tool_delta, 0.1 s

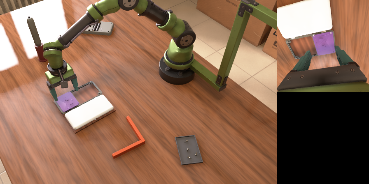R -294 846 728, 0 100 1, -82 0 -58, 80. Camera 912, 0 76 65, 100 0 0

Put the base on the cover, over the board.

R471479489501498506510
